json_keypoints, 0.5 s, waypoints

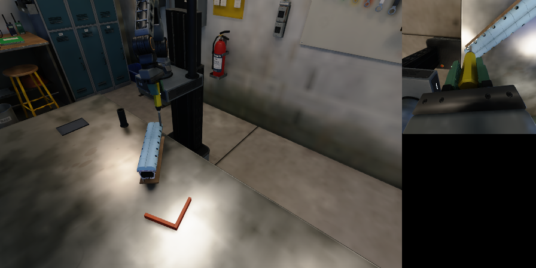R 335 327 1064, -4 20 -98, 97 26 1, 30. Base. Camera 835 1017 1476, -60 -51 -62, -66 75 2
{"arm": {"points": [340.6, 303.0, 1181.1, 311.4, 320.6, 1063.4, 359.3, 333.4, 1063.9]}, "base": [0.0, 0.0, 0.000]}

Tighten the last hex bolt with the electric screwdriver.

{"arm": {"points": [328.5, 291.3, 1178.5, 306.1, 310.5, 1060.9, 339.9, 319.5, 1061.1]}, "base": [-0.1, 0.0, 0.000]}
